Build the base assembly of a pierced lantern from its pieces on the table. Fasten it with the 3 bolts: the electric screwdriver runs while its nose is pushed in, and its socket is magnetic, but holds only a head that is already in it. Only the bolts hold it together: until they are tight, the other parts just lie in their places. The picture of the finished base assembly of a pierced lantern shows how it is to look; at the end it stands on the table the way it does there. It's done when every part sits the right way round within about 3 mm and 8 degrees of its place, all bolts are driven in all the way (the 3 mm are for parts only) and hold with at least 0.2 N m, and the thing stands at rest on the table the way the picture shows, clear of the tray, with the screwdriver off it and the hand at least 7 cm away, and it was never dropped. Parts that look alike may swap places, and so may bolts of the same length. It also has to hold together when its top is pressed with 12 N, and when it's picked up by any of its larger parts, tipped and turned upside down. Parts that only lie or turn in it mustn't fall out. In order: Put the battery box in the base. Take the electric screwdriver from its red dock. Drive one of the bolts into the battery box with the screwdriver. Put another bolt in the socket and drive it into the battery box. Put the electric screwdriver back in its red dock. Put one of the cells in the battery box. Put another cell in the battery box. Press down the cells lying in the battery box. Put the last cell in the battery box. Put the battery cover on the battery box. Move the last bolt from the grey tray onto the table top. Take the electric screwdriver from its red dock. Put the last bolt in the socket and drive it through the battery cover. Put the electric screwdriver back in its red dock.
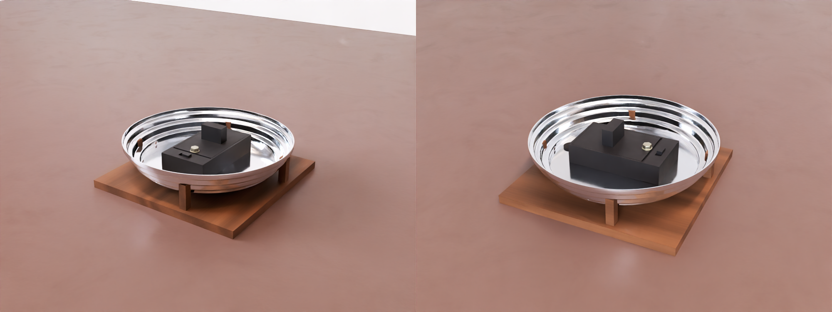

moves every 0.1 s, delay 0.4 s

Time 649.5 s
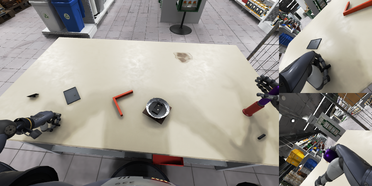C553 R640603334418491556556493582096t515488623i521606624m504606625r488607622l472604602e612612229 L390652309501600500476500403001t518465606i519442607m507457573r490460565l479460558e380595208

Li500500501
Lr500500499
hold
hold
hold
hold
hold
Lr500500501
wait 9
L500501501
L500501502
hold
L500500501
hold
hold
hold
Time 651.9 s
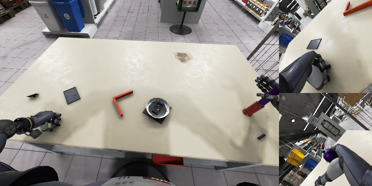C553 R640603334418491556556493582096t515488623i521606624m504606625r488607622l472604602e612612229 L390652310501600500476500403001t518466606i519443607m507457573r490460565l479460558e380595208

hold
hold
hold
hold
